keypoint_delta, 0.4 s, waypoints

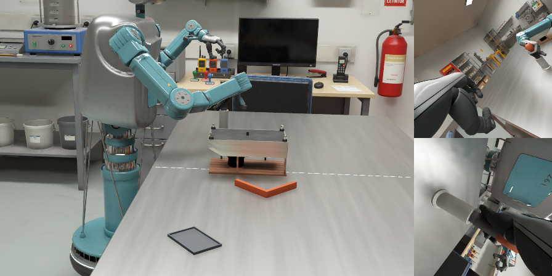R 103 435 2228, 34 39 85, -94 9 34, 0, tips 65 96 79, 22 50 89, 5 49 84. L 65 311 2616, 33 91 -27, -70 42 57, 15, tips 17 -25 106, 17 -68 108, 7 -44 74. Base. Camera 1323, 0 26 96, 100 -2 0

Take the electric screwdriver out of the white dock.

R500500502500500498500500498t499500500i500495493m500497493 L501500501497502502503498497t500500500i500501500m500500499 B500499500
